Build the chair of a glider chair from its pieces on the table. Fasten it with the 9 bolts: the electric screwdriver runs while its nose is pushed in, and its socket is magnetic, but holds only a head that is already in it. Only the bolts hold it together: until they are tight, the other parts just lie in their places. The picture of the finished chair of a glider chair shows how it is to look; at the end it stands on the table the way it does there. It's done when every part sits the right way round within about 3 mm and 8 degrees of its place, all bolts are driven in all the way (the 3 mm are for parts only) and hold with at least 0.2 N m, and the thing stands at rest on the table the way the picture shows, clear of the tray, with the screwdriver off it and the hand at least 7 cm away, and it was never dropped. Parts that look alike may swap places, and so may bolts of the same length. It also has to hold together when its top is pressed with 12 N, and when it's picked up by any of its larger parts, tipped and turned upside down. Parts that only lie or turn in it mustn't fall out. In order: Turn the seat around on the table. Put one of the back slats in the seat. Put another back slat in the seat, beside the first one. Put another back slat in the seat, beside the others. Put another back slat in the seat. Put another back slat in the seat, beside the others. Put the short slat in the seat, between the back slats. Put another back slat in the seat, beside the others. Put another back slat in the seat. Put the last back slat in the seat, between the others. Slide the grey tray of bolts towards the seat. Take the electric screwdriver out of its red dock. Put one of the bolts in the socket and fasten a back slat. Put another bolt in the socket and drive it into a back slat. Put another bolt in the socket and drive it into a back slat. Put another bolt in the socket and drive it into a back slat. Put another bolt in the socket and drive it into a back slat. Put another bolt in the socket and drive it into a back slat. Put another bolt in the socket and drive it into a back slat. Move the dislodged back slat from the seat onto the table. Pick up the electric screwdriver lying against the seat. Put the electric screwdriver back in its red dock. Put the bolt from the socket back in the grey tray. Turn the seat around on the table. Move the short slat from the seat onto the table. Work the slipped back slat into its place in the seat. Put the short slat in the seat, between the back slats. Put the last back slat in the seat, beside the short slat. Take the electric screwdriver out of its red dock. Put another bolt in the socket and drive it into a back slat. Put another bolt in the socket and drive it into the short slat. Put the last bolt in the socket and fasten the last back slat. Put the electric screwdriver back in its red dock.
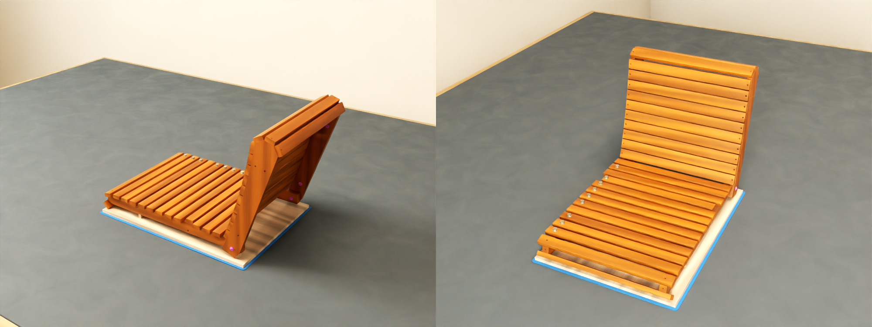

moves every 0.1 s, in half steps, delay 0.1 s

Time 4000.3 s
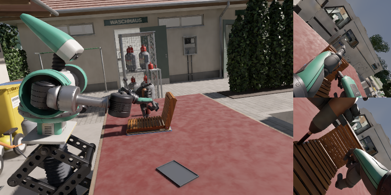C513 R504595540538591486587469538030t516516607i516578608m506543574r490540566l479539560e470553452 L498566561538499408408498462000t566405579i522449582m505452581r488454580l470444580e374585601

hold
hold
hold
hold
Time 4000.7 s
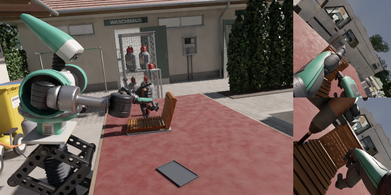C513 R504595540538591486587469538030t516516607i516578608m506543574r490540566l479539560e470553452 L498566561538499408408498462000t566405579i522449582m505452581r488454580l470444580e374585601

hold
hold
hold
hold
